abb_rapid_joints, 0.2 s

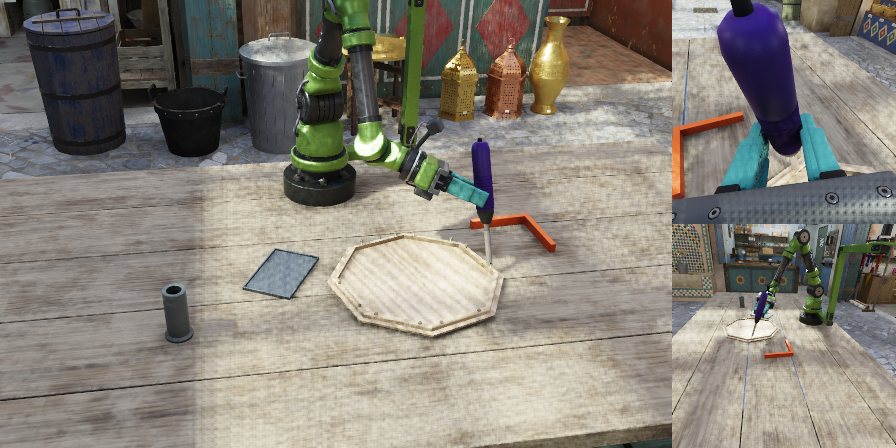R joints -14 20 -2 136 -47 -68 -153, 360 250 912, 37 86 -34, 92 -29 25, 33. Camera 1481 -205 1527, -86 14 -50, 16 99 1
MoveAbsJ [-14.2,20.0,-1.6,135.5,-46.8,-68.3,-153.0], vmax, fine, tool0;
g_MoveTo 33.4;

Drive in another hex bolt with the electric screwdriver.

MoveAbsJ [-14.1,20.4,-1.5,135.3,-46.5,-68.5,-153.2], vmax, fine, tool0;
g_MoveTo 0.5;
